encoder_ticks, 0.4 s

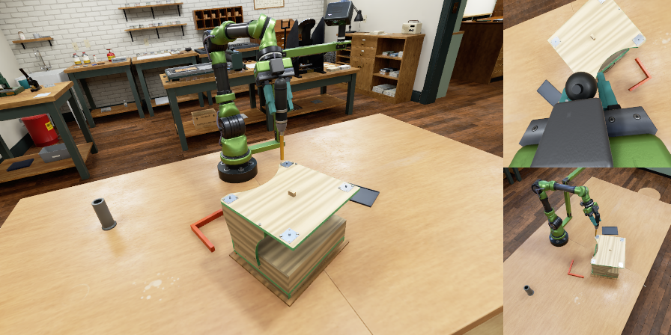R joints -4 -19 9 107 -29 72 3, 341 53 1131, 53 -6 -84, -13 -99 -1, 36. Camera 957 -238 1350, -83 26 -50, 35 93 -9
2001,1829,2148,3269,1720,2866,2082,36

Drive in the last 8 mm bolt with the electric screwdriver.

2002,1825,2135,3288,1733,2839,2079,26
